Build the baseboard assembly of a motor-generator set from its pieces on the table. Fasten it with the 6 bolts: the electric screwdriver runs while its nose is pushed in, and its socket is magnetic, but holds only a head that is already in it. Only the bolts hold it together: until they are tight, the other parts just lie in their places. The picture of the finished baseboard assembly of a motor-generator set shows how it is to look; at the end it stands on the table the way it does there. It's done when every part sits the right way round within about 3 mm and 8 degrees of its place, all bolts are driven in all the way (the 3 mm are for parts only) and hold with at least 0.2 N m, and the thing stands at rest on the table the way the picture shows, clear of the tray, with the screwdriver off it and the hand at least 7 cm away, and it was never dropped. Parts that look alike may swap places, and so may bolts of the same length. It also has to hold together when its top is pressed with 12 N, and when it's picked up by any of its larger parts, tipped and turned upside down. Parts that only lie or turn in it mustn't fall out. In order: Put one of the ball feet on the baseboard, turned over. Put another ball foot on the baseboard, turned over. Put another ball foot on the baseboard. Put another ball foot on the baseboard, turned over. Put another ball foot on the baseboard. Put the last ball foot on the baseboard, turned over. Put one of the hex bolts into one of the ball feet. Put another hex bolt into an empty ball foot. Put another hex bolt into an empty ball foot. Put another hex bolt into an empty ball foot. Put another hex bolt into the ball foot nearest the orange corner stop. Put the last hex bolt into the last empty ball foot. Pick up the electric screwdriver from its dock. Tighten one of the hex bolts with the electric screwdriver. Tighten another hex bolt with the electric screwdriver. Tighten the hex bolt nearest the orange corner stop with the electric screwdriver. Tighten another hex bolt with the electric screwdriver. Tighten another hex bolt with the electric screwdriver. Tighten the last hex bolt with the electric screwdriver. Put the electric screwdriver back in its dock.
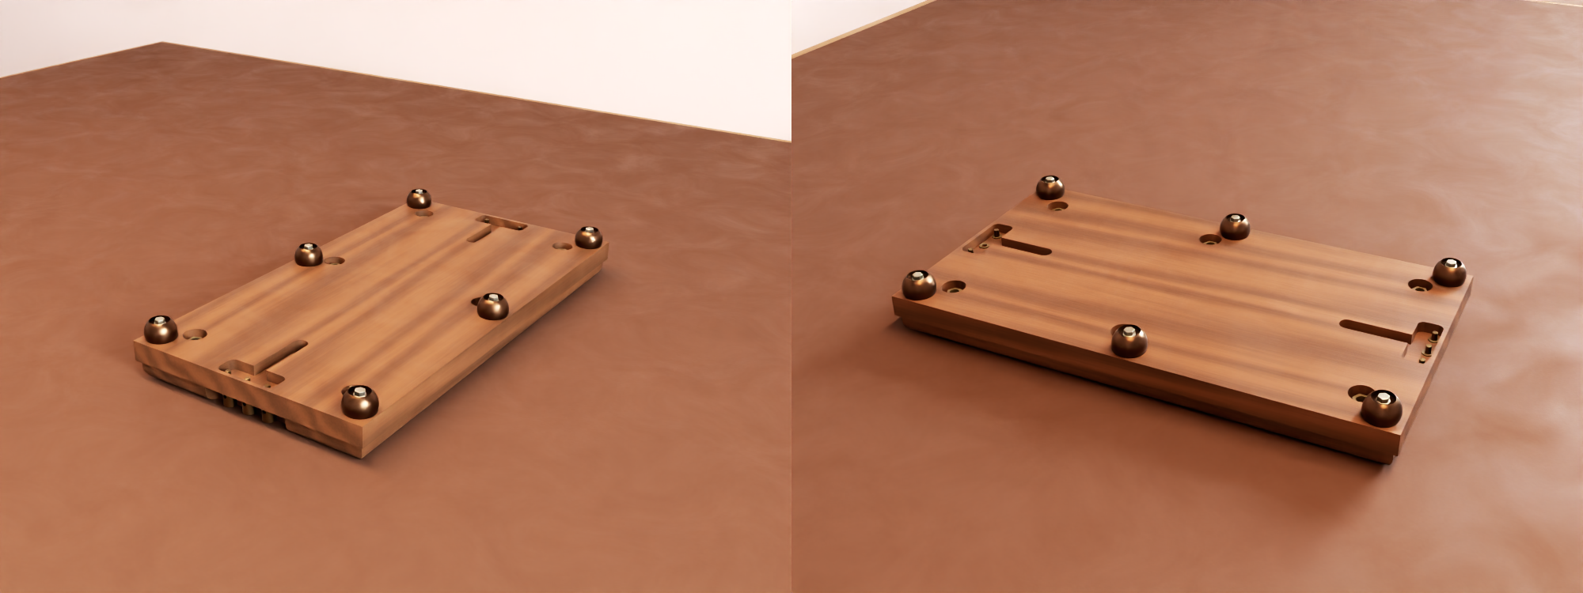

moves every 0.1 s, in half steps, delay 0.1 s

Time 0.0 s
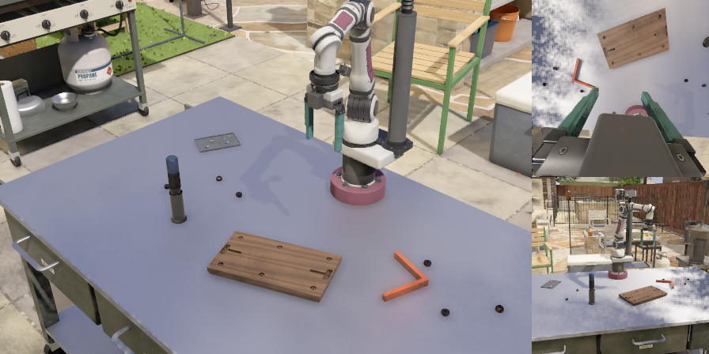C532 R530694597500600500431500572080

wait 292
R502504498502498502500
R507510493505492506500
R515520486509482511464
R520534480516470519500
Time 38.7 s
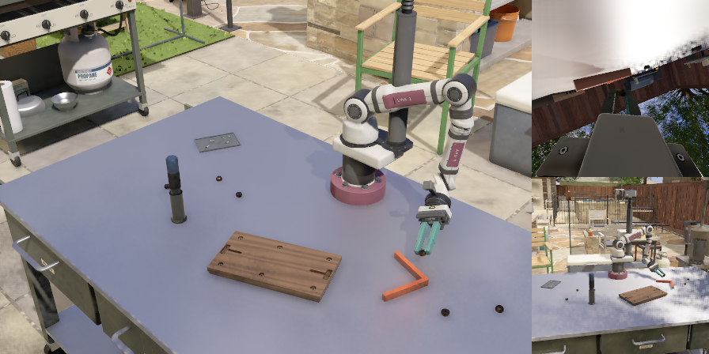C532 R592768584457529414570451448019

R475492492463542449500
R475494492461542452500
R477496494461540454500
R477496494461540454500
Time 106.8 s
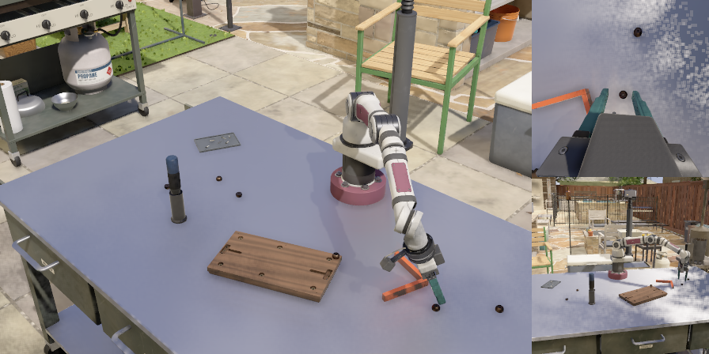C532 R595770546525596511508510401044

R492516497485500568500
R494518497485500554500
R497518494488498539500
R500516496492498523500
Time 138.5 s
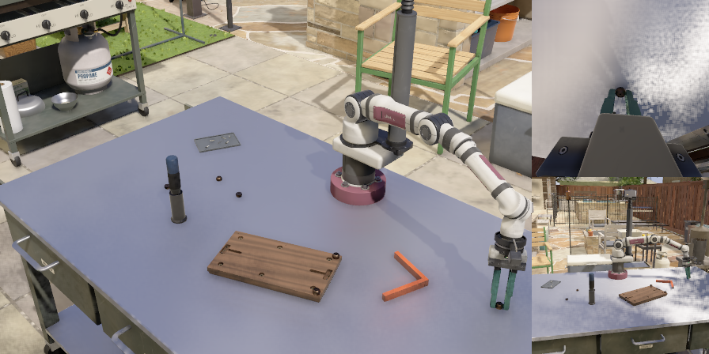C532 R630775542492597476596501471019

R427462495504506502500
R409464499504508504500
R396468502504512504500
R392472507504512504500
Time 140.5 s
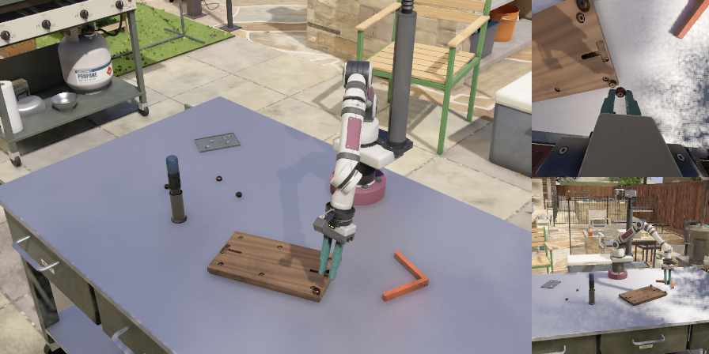C532 R525760555483597485571502429019

R400514530498516502500
R401520534498516502500
R407524533496516502500
R417526534498514502500
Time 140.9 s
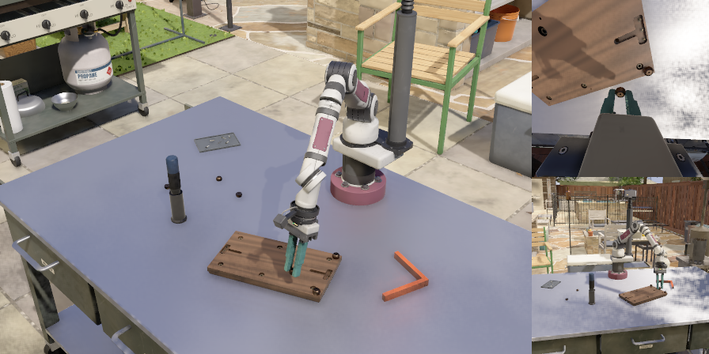C532 R504763562481597486562501421019

R433526531498512502500
R456528520498508502500
R475526510500504502500
R488520503500502502500
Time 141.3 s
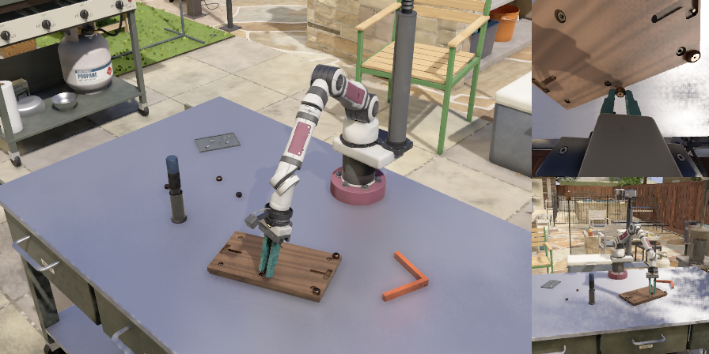C532 R491769567479597486556500417019

R496514500
hold
hold
hold
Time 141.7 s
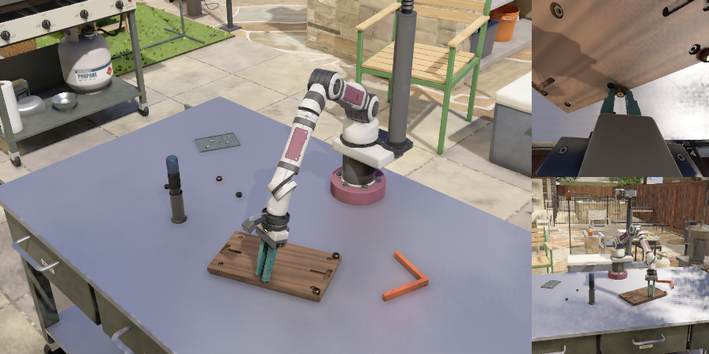C532 R490772567479597486555500417019

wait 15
R500502500
R498506502
R498506502
R500506502
R500504502
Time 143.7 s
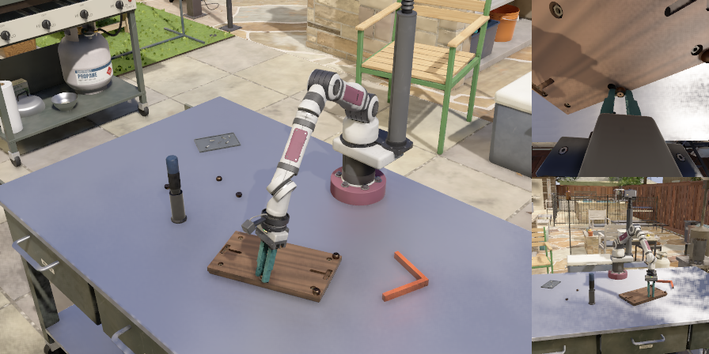C532 R490773568479597486555500417019

hold
hold
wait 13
R500500500500500500514
R500500500500500500509
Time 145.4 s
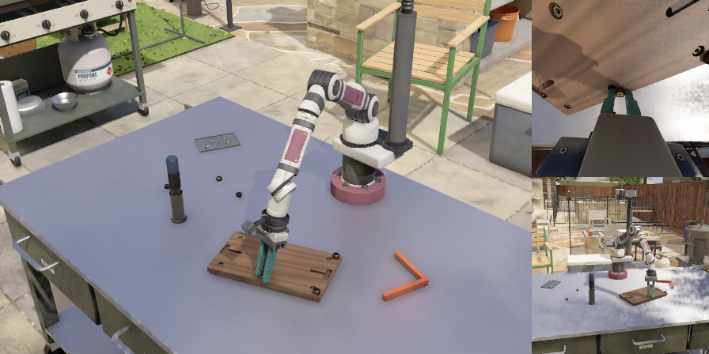C532 R490773568479597486555500417019

hold
hold
hold
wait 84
R500496500
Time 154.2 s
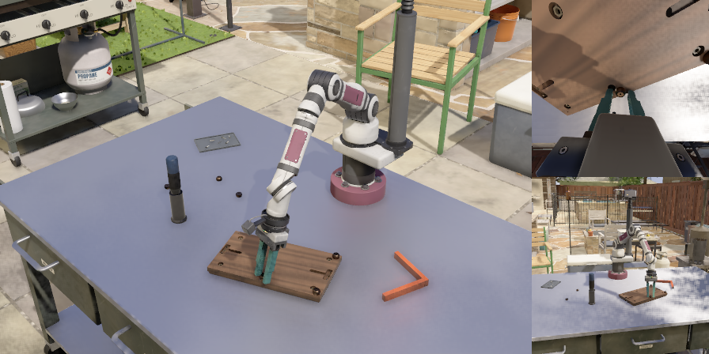C532 R490773568479597486555500417028

R500490500500502500517
R499482508500510498500
R494472517497520494500
R489470529497534490500
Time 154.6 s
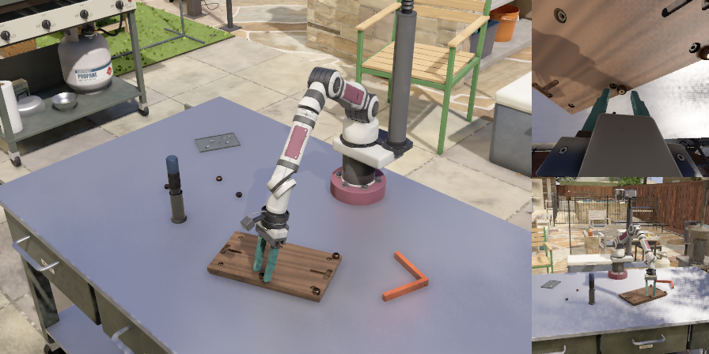C532 R490769570479597487549498413045

R486474542497546486500
R483478548496558482500
R479482554496568480500
R480486558496574478500
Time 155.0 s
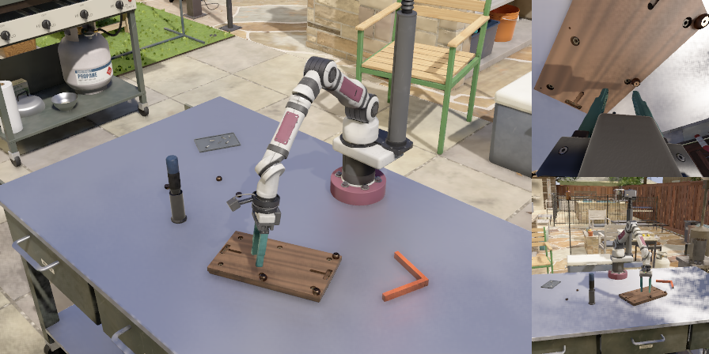C532 R486764580487599490508491401045

R480488558496576478500
R482488558496576478500
R486488558498574478500
R487490555500572478500
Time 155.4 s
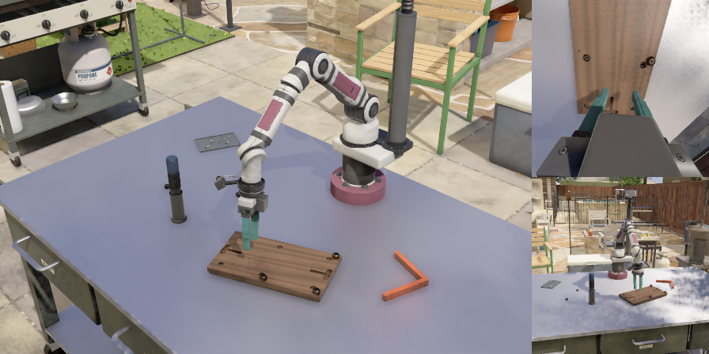C532 R482761592498600491452491413045

R487494554500570478500
R487496554500568478500
R487496555500570476500
R487496555501572474500
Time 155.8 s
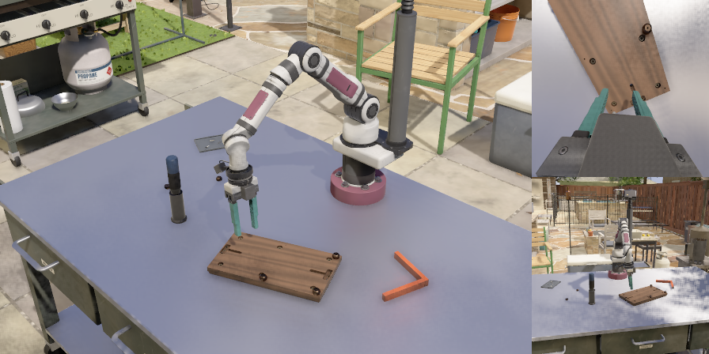C532 R480760604510599487413502450045

R485494556501574474500
R487496555501572474500
R490498557503572472500
R493500553503570470500
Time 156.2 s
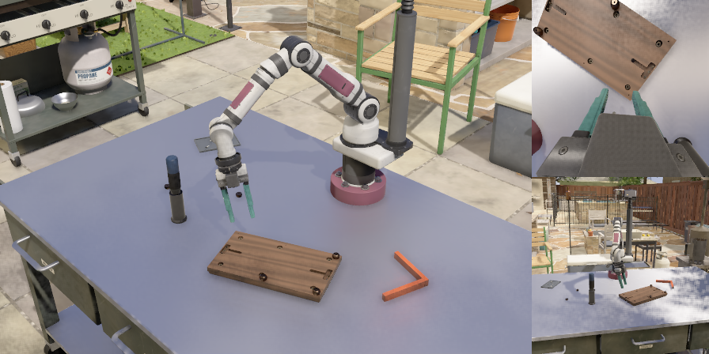C532 R477759616521596479403522504045

R493502551503570470500
R493502549503568470500
R493502547503564470500
R493504547503564468500
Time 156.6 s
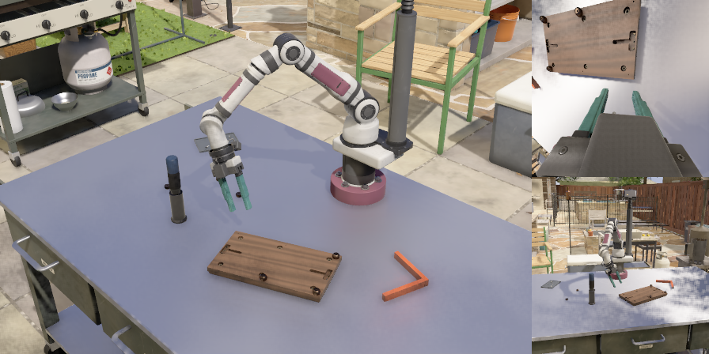C532 R475759627529590467425542550045

R493508549501566466500
R493510551500568464500
R493508549500568462500
R493508549500566462500
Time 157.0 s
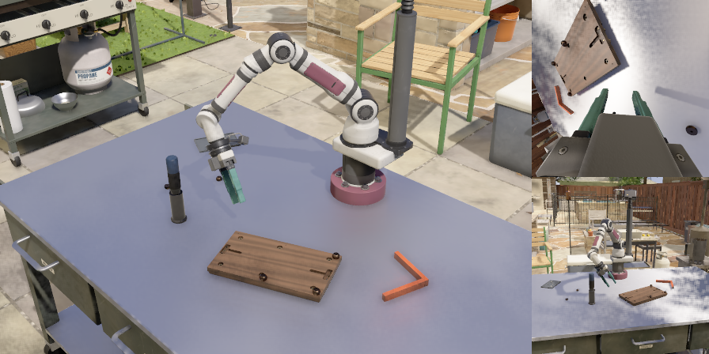C532 R474761638531581451473557577045

R495510549498564460500
R495512547496562458500
R495512547496558460500
R497510547496558458500
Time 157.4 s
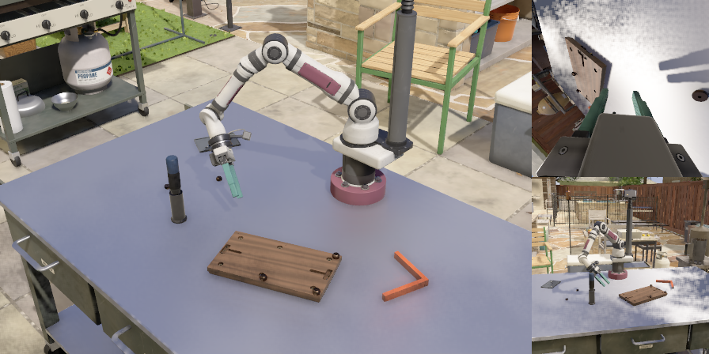C532 R472763649528570434529559575045

R497510549494560456500
R497512549490560455500
R499514546487558453500
R500516544487558451500
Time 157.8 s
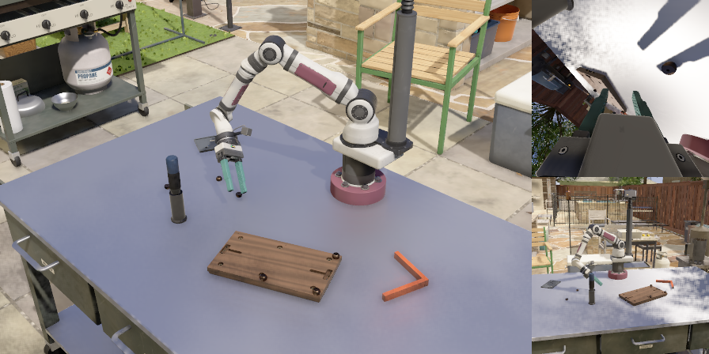C532 R472765659517556419576545547045

R500518544485558449500
R500520540483552453500
R502520538482546458500
R501522532484540463500
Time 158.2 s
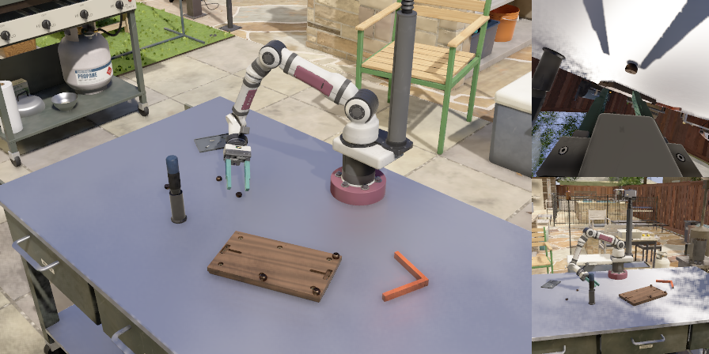C532 R472770668500542409599516507045

R501526526487532471500
R500522518490520481500
R497516510495510490500
hold
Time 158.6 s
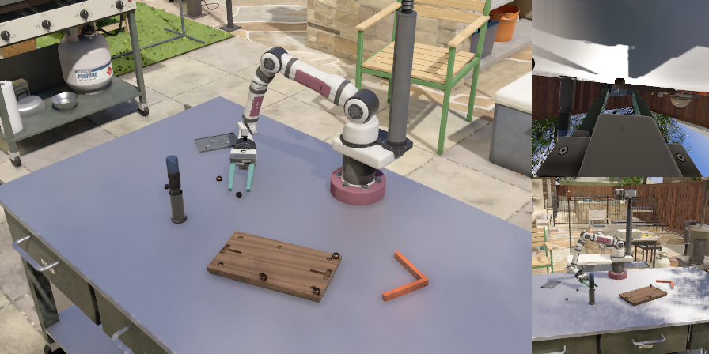C532 R472774673490535407599500489045

R500504502
hold
R500500500
hold
hold
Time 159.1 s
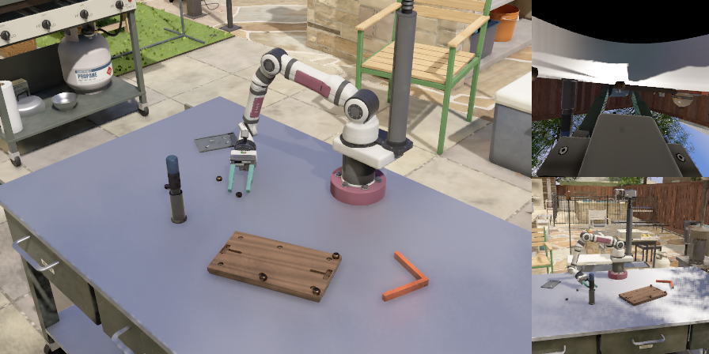C532 R472775673490535407599500489045

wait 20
R498504502
R498506502
R500508500
R500508500
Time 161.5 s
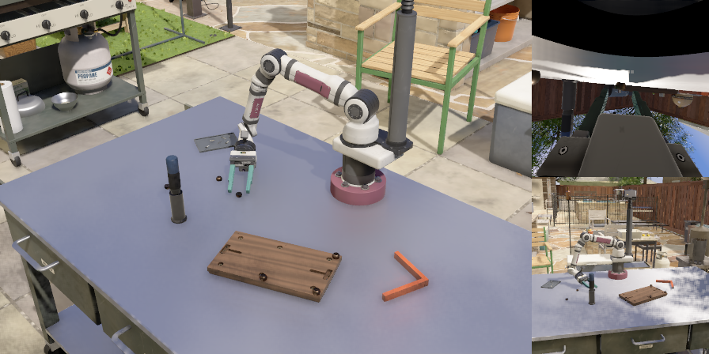C532 R471776673490535407599500489045

R500508502
R500510502
R500510500
R500508498
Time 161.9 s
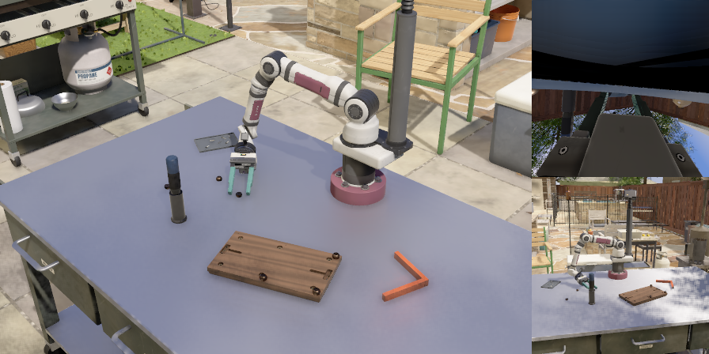C532 R471778673490535407599500489045

R502508500
R502506502
R500506502
R500500500
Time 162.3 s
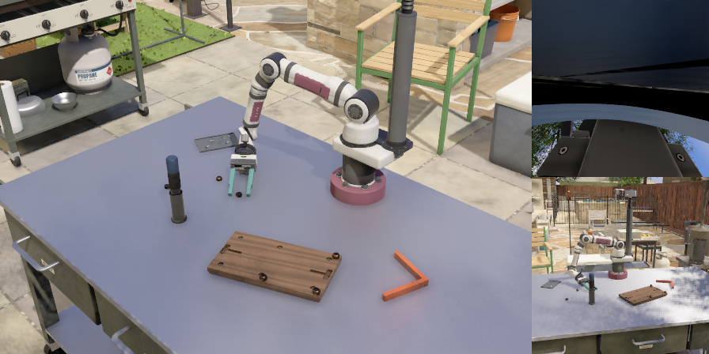C532 R471778673490535407599500489045

hold
hold
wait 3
R500500502500500500460
R500500502500500500460
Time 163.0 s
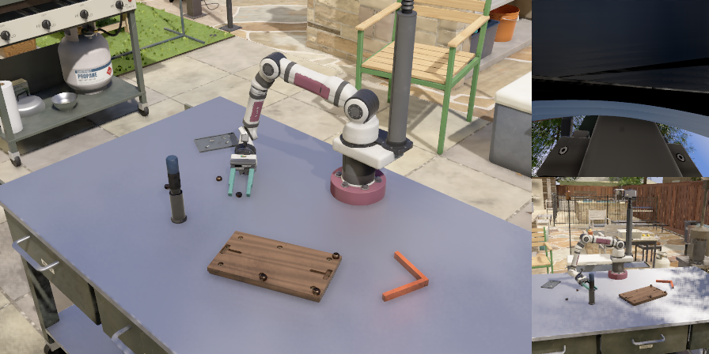C532 R471778673490535407599500489045

R500500500500500500460
R500500500500500500460
R500500500500500500473
hold
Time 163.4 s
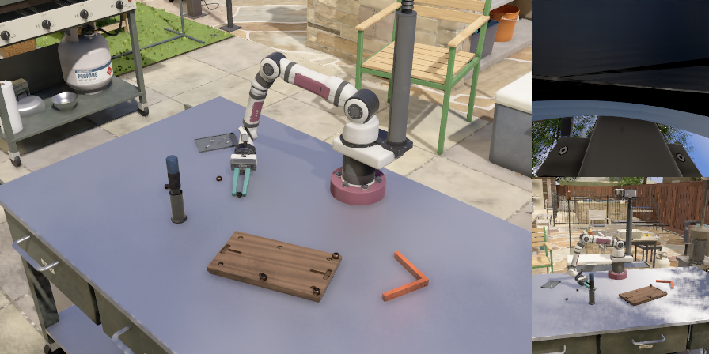C532 R471778673490535407599500489019

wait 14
R500496500
R500488500
R500480498504498498500
R500474496506492495500
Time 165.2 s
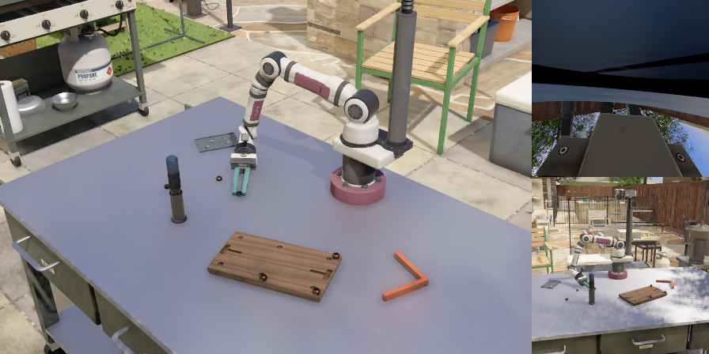C532 R472777673490536407599500489019

R499474494515480492500
R501476494525470488500
R499486494536464482500
R495498494546460481500
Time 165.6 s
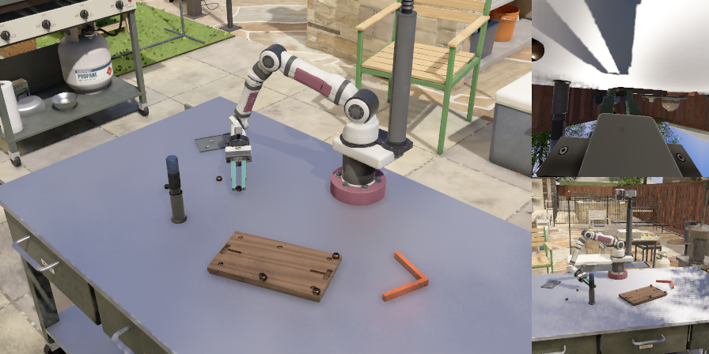C532 R472772672509550414600492506019

R493502493557460482500
R493500493565464486500
R493500495567470489500
R492500497568474493500
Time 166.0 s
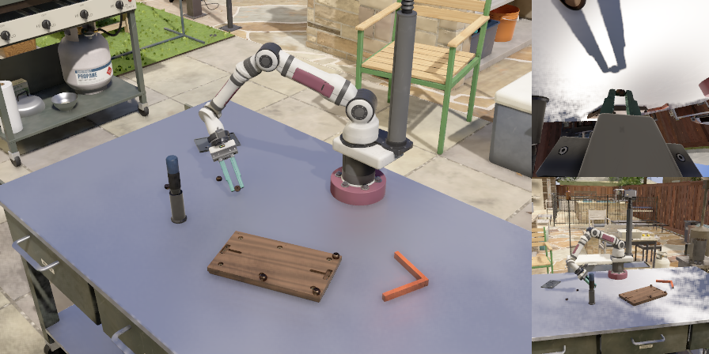C532 R471772671537578449593472525019

R490500497568476499500
R490500497573478505500
R490498497574480513500
R489496495572480519500
